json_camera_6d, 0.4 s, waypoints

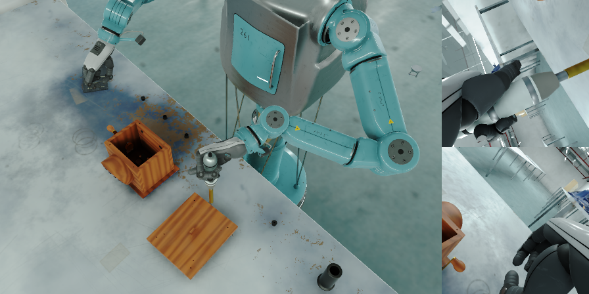R -364 -186 1130, -12 70 70, -59 52 -62, 3, tips 18 34 107, 18 60 108, 6 43 74. L -40 98 832, -30 92 -23, 95 28 -12, 0, tips 65 -96 78, 21 -30 74, 4 -29 61. Base. Camera 1042, 1 -59 -80
{"right": {"position": [-0.364, -0.186, 1.130], "rotation": [0.798, 0.488, -0.354, -0.591, 0.519, -0.617], "gripper": 0.003, "thumb": [0.018, 0.034, 0.107], "index": [0.018, 0.060, 0.108], "middle": [0.006, 0.043, 0.074]}, "left": {"position": [-0.040, 0.098, 0.832], "rotation": [0.048, 0.261, 0.964, 0.951, 0.282, -0.123], "gripper": 0.000, "thumb": [0.065, -0.096, 0.078], "index": [0.021, -0.030, 0.074], "middle": [0.004, -0.029, 0.061]}, "base": [0.000, 0.000, 0.000]}

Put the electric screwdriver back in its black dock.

{"right": {"position": [-0.364, -0.186, 1.130], "rotation": [0.798, 0.488, -0.354, -0.591, 0.519, -0.617], "gripper": 0.003, "thumb": [0.018, 0.034, 0.107], "index": [0.018, 0.060, 0.108], "middle": [0.006, 0.044, 0.075]}, "left": {"position": [0.095, 0.163, 0.808], "rotation": [0.049, 0.257, 0.965, 0.951, 0.282, -0.124], "gripper": 0.000, "thumb": [0.064, -0.096, 0.079], "index": [0.022, -0.031, 0.067], "middle": [0.005, -0.034, 0.058]}, "base": [0.000, 0.000, 0.000]}
